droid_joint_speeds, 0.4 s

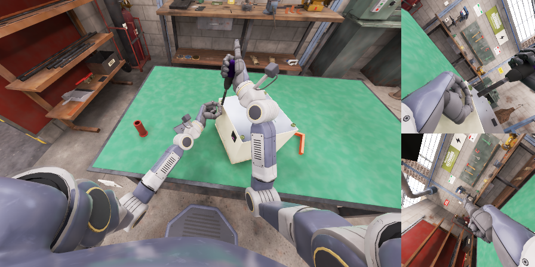R joints -10 29 -4 106 28 -39 76, 578 15 1152, 35 92 15, 93 -36 3, 0, tips 65 95 80, 21 41 76, 5 35 69, -11 33 67, -29 46 75. L joints 31 13 -58 91 55 -5 50, 563 -31 953, 37 -92 10, -93 -37 0, 0, tips 18 -40 106, 19 -52 108, 7 -44 68, -10 -41 61, -21 -40 55. Torso joints 530. Base. Camera 106 9 1380, 57 7 -82, 13 -99 0

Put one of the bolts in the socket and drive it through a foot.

[0.00, 0.00, 0.00, 0.00, 0.00, 0.00, 0.00, 1.00, 0.000, 0.000, 0.000, 0.000, 0.000, 0.000, 0.000, 0.000, 0.000, 0.000, 0.000, 0.000, 0.000, 0.000, 0.000, -0.24, -0.01, 0.24, -0.03, -0.13, 0.00, 0.09, 1.00, 0.000, 0.000, 0.000, 0.000, 0.000, 0.000, 0.000, 0.000, -0.003, -0.002, -0.003, -0.005, -0.001, -0.001, -0.002, 0.000, 0.000, 0.000, 0.000]
